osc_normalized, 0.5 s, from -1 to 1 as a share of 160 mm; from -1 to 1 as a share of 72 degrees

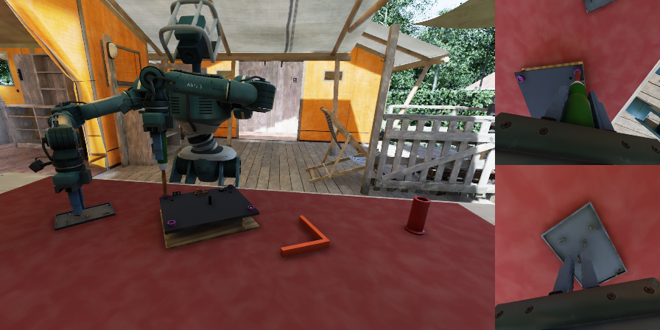R 520 -218 37, 0 1 -100, -91 -42 -1, 13. L 446 19 195, 2 1 -100, -98 -18 -2, 34. Base. Camera 1069 346 370, -95 -11 -30, -12 99 2

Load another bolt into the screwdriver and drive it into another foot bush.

[0.000, 0.000, 0.000, 0.000, 0.000, 0.000, 0.77, 0.004, -0.004, -0.038, 0.000, 0.000, 0.000, 1.00, 0.000, 0.000, 0.000]
